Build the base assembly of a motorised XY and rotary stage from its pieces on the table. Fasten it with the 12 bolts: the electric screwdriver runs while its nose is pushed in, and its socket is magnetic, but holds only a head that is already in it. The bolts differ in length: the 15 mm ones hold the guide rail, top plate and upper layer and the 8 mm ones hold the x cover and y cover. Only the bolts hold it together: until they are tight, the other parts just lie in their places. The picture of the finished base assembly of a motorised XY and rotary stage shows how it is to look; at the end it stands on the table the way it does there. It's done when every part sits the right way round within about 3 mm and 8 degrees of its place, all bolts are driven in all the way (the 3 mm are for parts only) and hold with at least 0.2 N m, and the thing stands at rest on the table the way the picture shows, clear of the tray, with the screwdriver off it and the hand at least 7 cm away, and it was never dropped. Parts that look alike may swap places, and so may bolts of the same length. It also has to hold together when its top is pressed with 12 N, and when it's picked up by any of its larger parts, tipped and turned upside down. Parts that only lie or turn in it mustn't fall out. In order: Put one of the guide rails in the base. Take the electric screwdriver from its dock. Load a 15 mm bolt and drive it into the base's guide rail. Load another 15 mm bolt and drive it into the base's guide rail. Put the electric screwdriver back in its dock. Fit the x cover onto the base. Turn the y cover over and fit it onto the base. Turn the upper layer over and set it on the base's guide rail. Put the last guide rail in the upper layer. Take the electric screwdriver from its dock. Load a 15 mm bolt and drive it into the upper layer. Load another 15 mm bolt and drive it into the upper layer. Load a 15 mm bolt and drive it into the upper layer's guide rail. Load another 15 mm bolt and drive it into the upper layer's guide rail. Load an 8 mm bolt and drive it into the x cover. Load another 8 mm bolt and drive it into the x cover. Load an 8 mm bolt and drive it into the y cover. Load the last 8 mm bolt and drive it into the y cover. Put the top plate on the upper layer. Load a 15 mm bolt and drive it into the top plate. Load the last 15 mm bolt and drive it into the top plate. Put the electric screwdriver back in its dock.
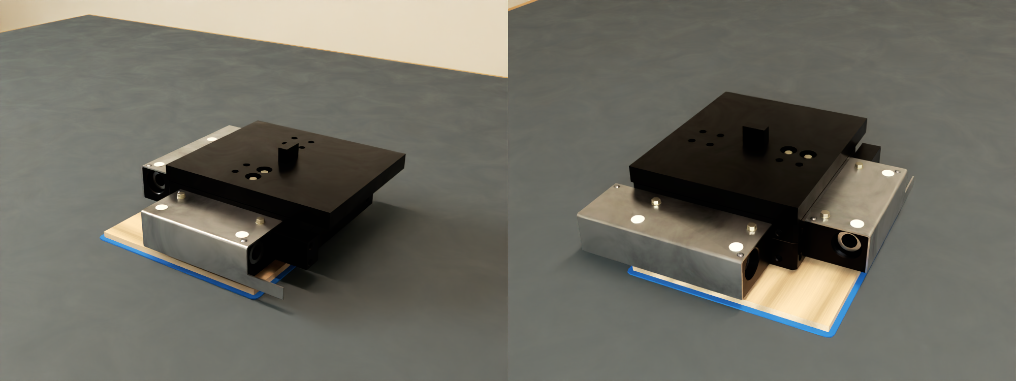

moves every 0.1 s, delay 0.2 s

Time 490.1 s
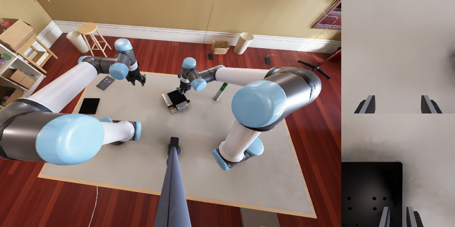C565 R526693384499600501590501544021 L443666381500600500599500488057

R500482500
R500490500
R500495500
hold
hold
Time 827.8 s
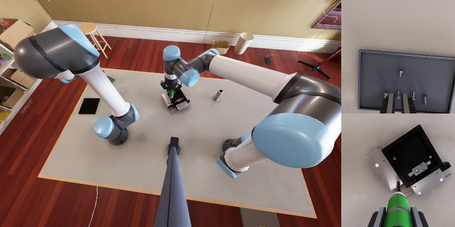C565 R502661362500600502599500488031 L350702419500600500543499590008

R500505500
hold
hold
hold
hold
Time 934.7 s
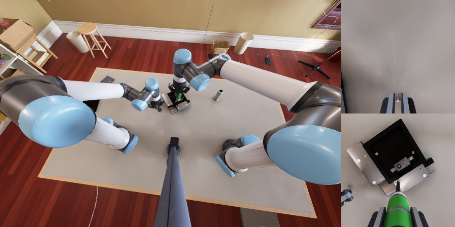C565 R514661357500600502599500488031 L474703353501600500408500461008

R500505500
hold
hold
hold
hold
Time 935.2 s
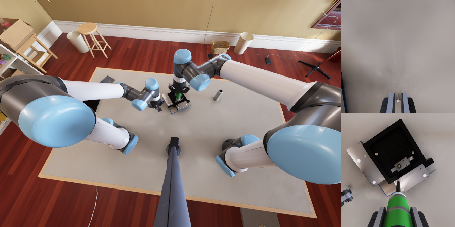C565 R514661358500600502599500488031 L474703353501600500408500461008

hold
hold
hold
hold
hold
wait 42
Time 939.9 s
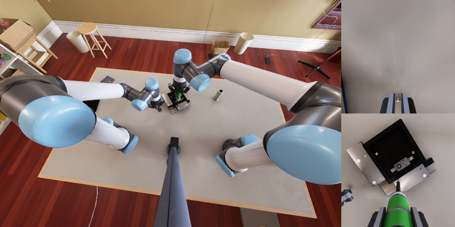C565 R514661358500600502599500488031 L474703353501600500408500461008

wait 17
L500501500
R500503500 L500503501
R500499501 L500506501501500500500
R500493501 L500509501501501500500
R500487500 L499511501
R500477500 L499510500
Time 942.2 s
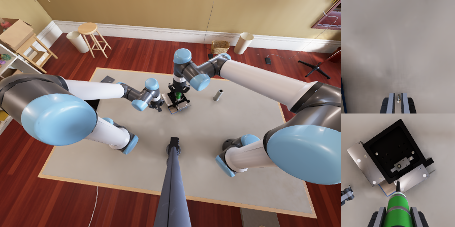C565 R514661358500600502599500488031 L474704353501600500408501461008

R499470499 L500509500
R500474499 L500506500
R501482500 L500504499
R500491501
R500497500
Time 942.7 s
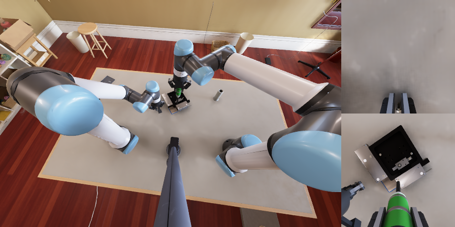C565 R514650357500600503599500488031 L474709353500600500408501462008

hold
hold
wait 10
L500501500500500500503
L500501500500500500503
L500501500500500500495
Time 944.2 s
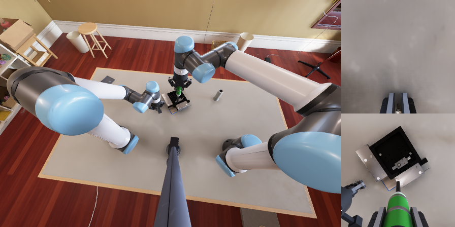C565 R514648357500600503599500488031 L474709353500600500408501462008

hold
hold
hold
hold
hold
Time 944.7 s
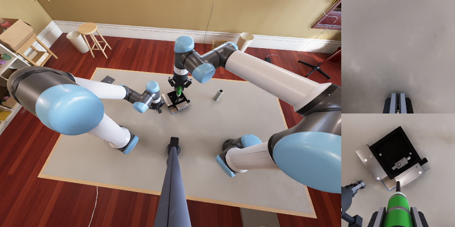C565 R514648357500600503599500488031 L474709353500600500408500462002

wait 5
L500501500500500500506
hold
L500501500500500500505
hold
hold
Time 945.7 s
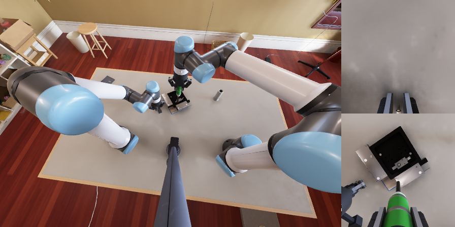C565 R514648357500600503599500488031 L474709353500600500408500462012

hold
hold
hold
hold
L500501500501500500503
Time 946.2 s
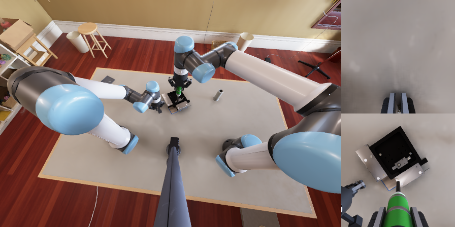C565 R514648357500600503599500488031 L474709353500600500408500462006

L500501500501500500503
L500501500500500500503
hold
hold
hold
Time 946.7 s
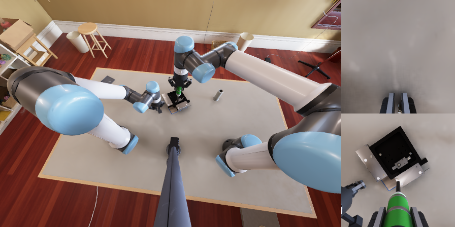C565 R514648357500600503599500488031 L474709353500600501408500462009

hold
L500501499500500500503
L500501499500500500503
L500501500500500500496
L500501500500500500503
hold
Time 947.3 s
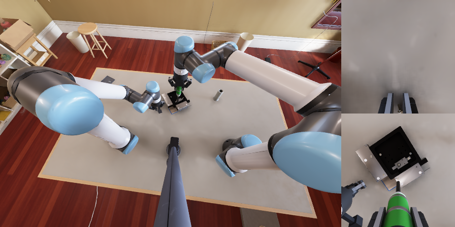C565 R514648357500600503599500488031 L474709353500600500408500462006

hold
hold
hold
hold
hold
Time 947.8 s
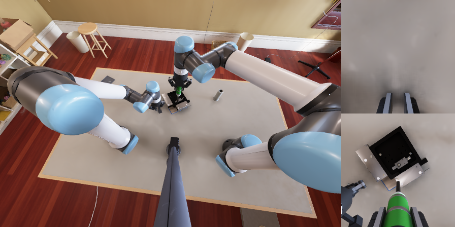C565 R514648357500600503599500488031 L474709353500600500408500462015

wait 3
L500499500
L500495500
L500489500
L500485501
L500486501
L500490500
L500495500
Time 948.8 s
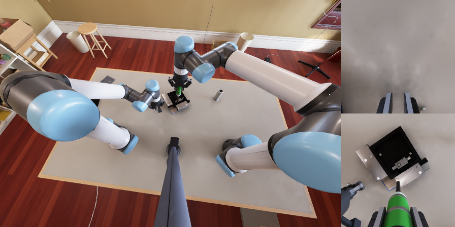C565 R514648357500600503599500488031 L474705353500600501408500462014

L500498500
hold
hold
hold
hold
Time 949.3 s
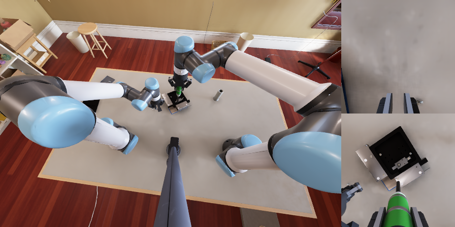C565 R514648357500600503599500488031 L474703353500600500408500462014

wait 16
R498499500 L499500501500500500540
R491496500 L493499504500499500540
R482493500 L484498508500498500532
R469490499 L472498514500496500500
R458488499 L462498521500494500500
R451485499 L458497524500494500500
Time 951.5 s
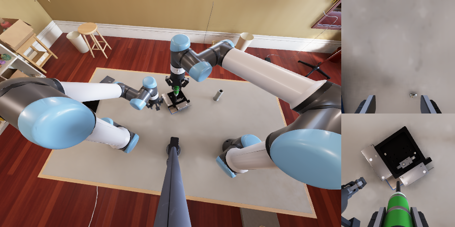C565 R508646357500600503599500488031 L469702356500600500408500460061

R450484499 L456496525500493501500
R451484500 L455496525500493501500
R455486501 L454496525500493501500
R466489501 L455496524500493501500
R479493500 L457495524501493501500
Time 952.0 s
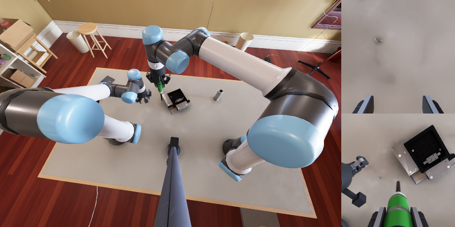C565 R482638357501600503599500488031 L446700369501600500414501449060

R490496499 L456494525501493501500
R497498500 L454495526500493501500
L454496527500493501500
L456497526500494501500
L455497525500493501500
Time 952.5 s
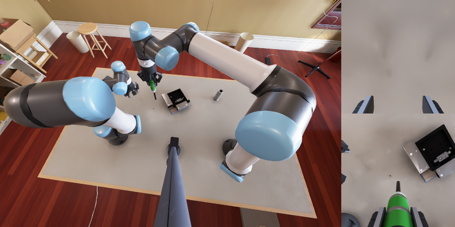C565 R474635357500600503599500488031 L421698382501600500422501438060

L454497524500493501500
L453496525500493501500
L454496526500493501500
L456497526500493501500
L455497526501493501500
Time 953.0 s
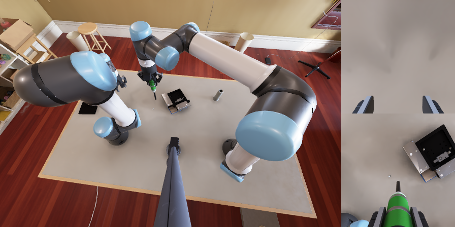C565 R474635357500600503599500488031 L396696396501600500430501428060

L455496525501494501500
L456495525500494501500
L456496526500493501500
L456496526500493501500
L457497525500493501500
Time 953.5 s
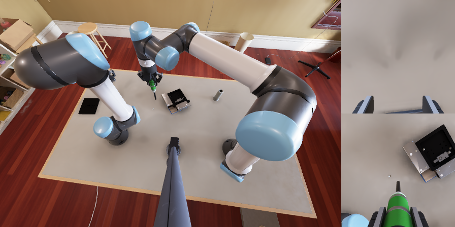C565 R474635357500600503599500488031 L372694410501600500440501420060

L461497522501494501500
L471497516501496500500
L482497510501497500500
L492499505
hold
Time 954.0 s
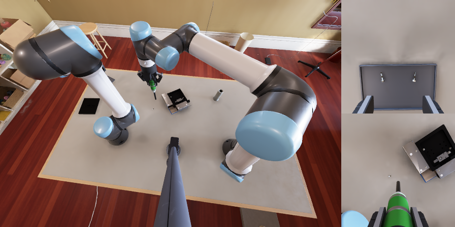C565 R474635357500600503599500488031 L352692421501600500448501414060

L500500500500500501500
hold
hold
hold
hold
hold
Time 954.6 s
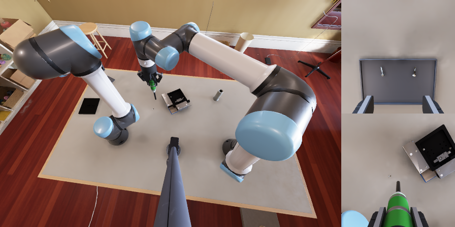C565 R474635357500600503599500488031 L351692422500600501449501414060

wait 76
R504499502 L503500498500497500460
R511500506 L509500496500492500460
R521500512 L517499491500483500460
R533500518 L527498484500473500483
R540501521501500500500 L534497479500466500500
R542500521 L536498477500464499500
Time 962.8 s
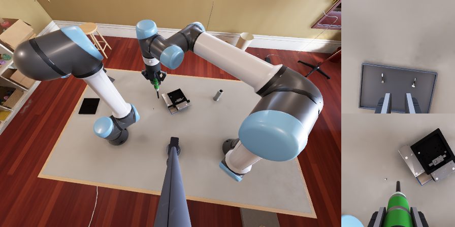C565 R481636361500600503599500488031 L357692419500600501467501406005

R536499519 L537498477500463499500
R526498513 L536498477499462500500
R515499507 L536498476499462500500
R506499503 L538499476500462499500
L538499477500463499500
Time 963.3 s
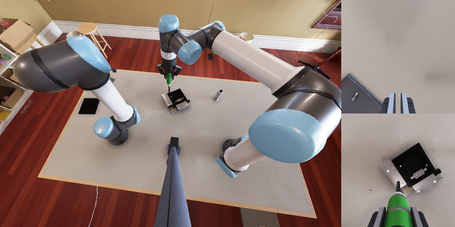C565 R499636370500600503599501488031 L377691406499600501535501406006

L537499479499463499500
L537499479499462499500
L538498478500462499500
L537498478500463500500
L537499478499462499500
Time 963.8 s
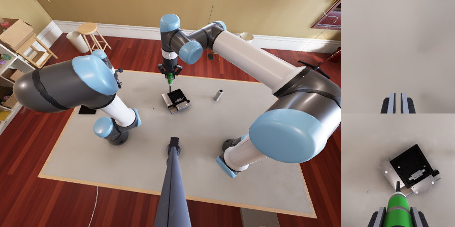C565 R500636371500600503599500488031 L397690394500600501588501453006

L536499478499463499500
L536498478500464499500
L535499478500464499500
L535500479500464499500
L535500480500465499500
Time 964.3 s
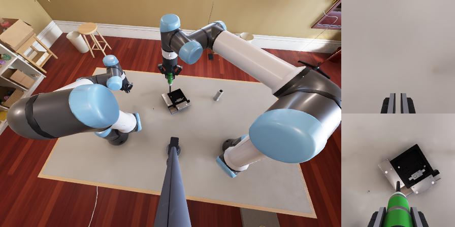C565 R500636371500600503599500488031 L417689382499600501598500520006

L535499480500466499500
L534499480499466499500
L532499480499466499500
L533498479500466499500
L534499480500467499500
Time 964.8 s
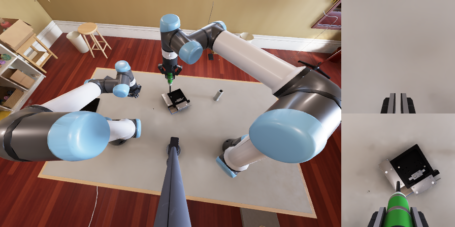C565 R500636371500600503599500488031 L436689370499600500565500576006

L533500481500468499500
L532499481500468499500
L530501482500470499500
L529506483500472499500
L522516487499478499500
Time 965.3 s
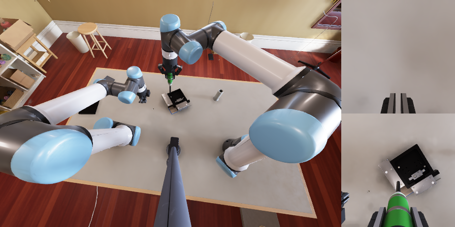C565 R500636371500600503599500488031 L454689359499600501510499600006

L513528492499487499500
L505531496500494499500
L502526499
L501516501
hold
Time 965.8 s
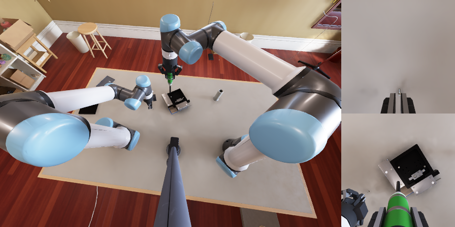C565 R500636371500600504599500488031 L462700354499600500481500598007

hold
hold
hold
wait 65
L500501500
L500503500500497499500
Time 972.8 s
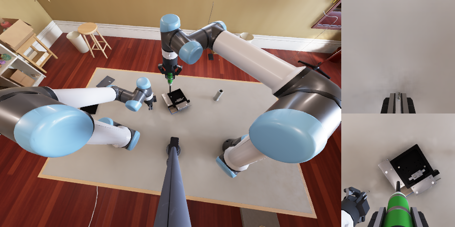C565 R500636371500600503599500488031 L462703354500600500481500598007

L500505500500493499500
L500509500500491500500
L500512500500491500500
L499511500500494500500
L499508500
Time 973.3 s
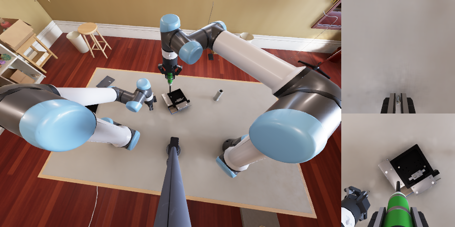C565 R500636371500600504599500488031 L462706354500600500471500596006

L500506500501499500500
hold
L500502500
hold
hold
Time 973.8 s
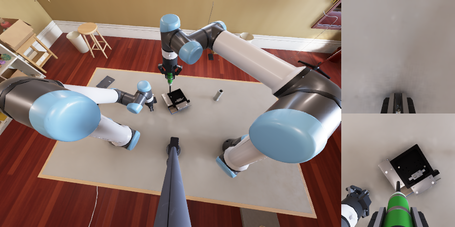C565 R500636371500600504599500488031 L462709354501600501467499595006

hold
hold
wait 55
L500501500500500500503
L500501500500500500503
hold
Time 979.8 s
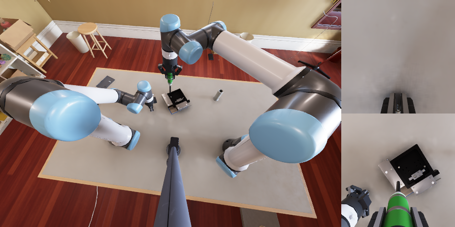C565 R500636371500600503599500488031 L462709354500600501467500595006

hold
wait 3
L500501499500500500503
L500501499500500500503
L500501499500500500495
hold
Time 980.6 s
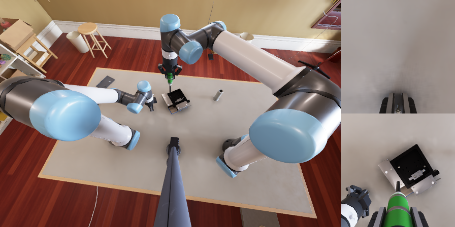C565 R500636371500600503599500488031 L462709354500600501467500595011

hold
hold
hold
hold
hold
hold
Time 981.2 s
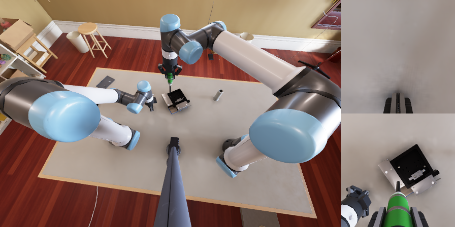C565 R500636371500600504599500488031 L462709354501600501467499595001

hold
hold
hold
hold
hold
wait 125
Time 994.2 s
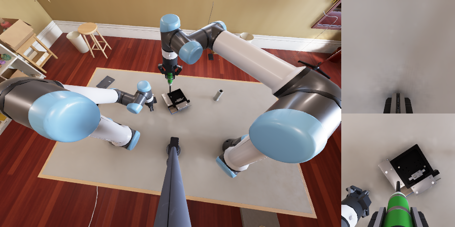C565 R500636371500600504599500488031 L462709354501600501467499595001

L500503500499500500503
hold
hold
hold
hold
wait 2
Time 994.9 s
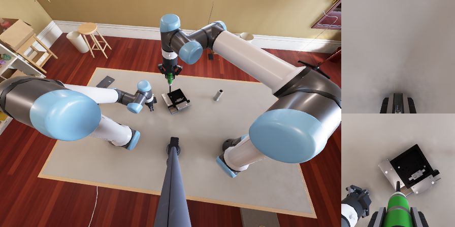C565 R500636371500600504599500488031 L462709354500600500467500595008

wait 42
L500501500500500500497
hold
hold
hold
hold
hold
hold
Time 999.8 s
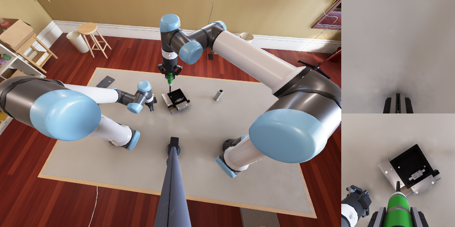C565 R500636371500600503599500488031 L462709354500600500467500595002

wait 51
L500498500
R499498500 L500494500
L500487500
L500480500500501499500
L501476501498503499500
L501476501495505499500
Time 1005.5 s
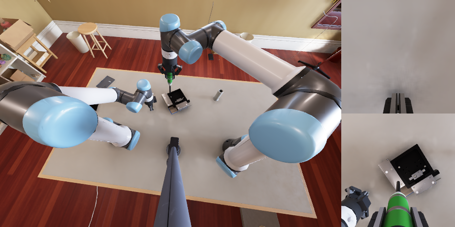C565 R500636371500600503599500488031 L462706354501600500468500595002

L502482501489512496500
L503489502483518493500
R498500498 L503494503480520489500
R494500496 L503496503479521485500
R487500493 L504497503480520481500
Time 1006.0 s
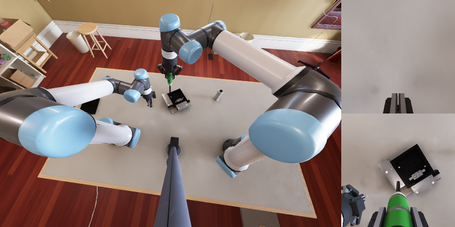C565 R499636371500600504599500488031 L463696355507598481489519598002

R481500489 L504497504482518477500
R474500485 L504498504485516474500
R469501483 L504497504487513472500
R467501483 L505497505490510471500
R468502483 L505497505493507469500
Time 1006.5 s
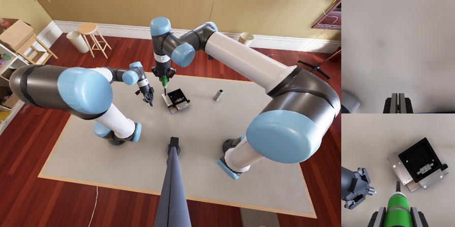C565 R489636365500600504599500488031 L465694356530579447535543583002

R472502485 L504497504495503468500
R477504488499500501500 L504497504498500468500
R485507492 L504497504500498468500
R492509496 L505497503502496471500
R497508499500500500500 L506496501502495479500
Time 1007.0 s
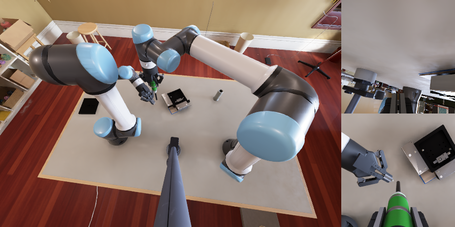C565 R474638357500600503599500488031 L467692359563547438561519576002

R499507499 L506496499502496487500
R500505500 L506497498501498493500
R500503500 L505498498
L502499498
hold
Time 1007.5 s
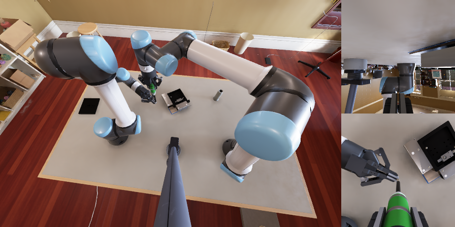C565 R473642356500600503599500488031 L470690359577529443560499580002

hold
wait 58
R500502501
R500504502
R500505502
R499505501
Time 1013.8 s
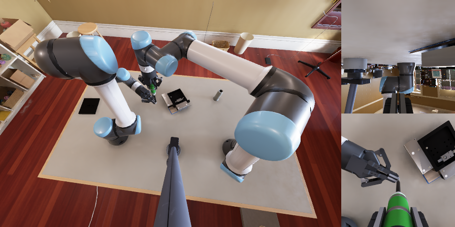C565 R473643356500600503599500488031 L471690358577529443560499580002

hold
hold
hold
hold
hold
